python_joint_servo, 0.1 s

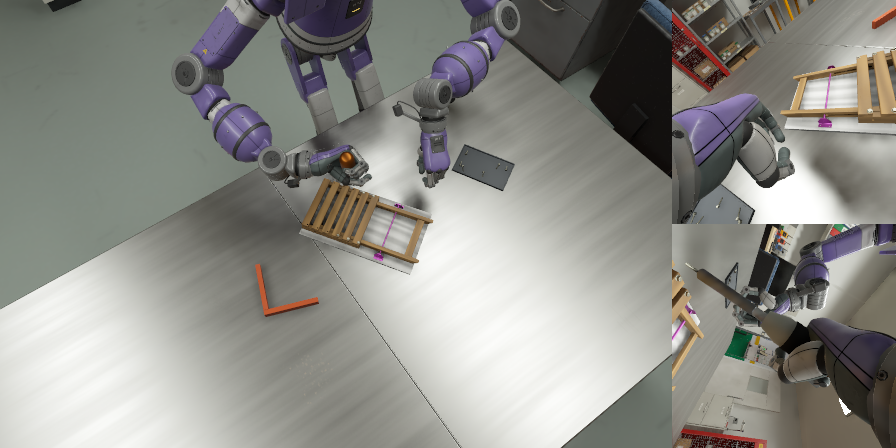R joints 2 52 0 106 -26 41 -4, 452 -241 189, 96 27 -11, -25 95 21, 0, tips 36 63 103, 20 36 70, 6 35 69, -10 32 63. L joints 68 20 -76 102 18 -71 62, 456 -67 63, -3 -8 -100, -95 33 0, 3, tips 18 -34 106, 18 -60 108, 7 -44 73, -10 -40 66. Torso joints 457. Base. Camera 899 -590 1100, -39 22 -89, 55 84 -3
right.servo_j([0.043, 0.902, 0.003, 1.857, -0.458, 0.717, -0.077])
right.gripper.move(0.000)
right.move_thumb(0.036, 0.063, 0.103)
right.move_index(0.020, 0.036, 0.070)
right.move_middle(0.006, 0.035, 0.069)
right.move_ring(-0.010, 0.032, 0.063)
left.servo_j([1.182, 0.342, -1.333, 1.785, 0.318, -1.243, 1.084])
left.gripper.move(0.003)
left.move_thumb(0.018, -0.034, 0.106)
left.move_index(0.018, -0.060, 0.108)
left.move_middle(0.007, -0.044, 0.073)
left.move_ring(-0.010, -0.040, 0.066)
torso.move(0.457)
base.move(0.000, 0.000, 0.000)

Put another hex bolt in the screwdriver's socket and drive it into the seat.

right.servo_j([0.050, 0.894, -0.011, 1.843, -0.466, 0.718, -0.083])
right.move_thumb(0.034, 0.065, 0.102)
right.move_index(0.021, 0.046, 0.056)
right.move_middle(0.006, 0.045, 0.057)
right.move_ring(-0.011, 0.044, 0.053)
left.servo_j([1.194, 0.307, -1.365, 1.765, 0.283, -1.295, 1.066])
left.move_middle(0.007, -0.044, 0.074)
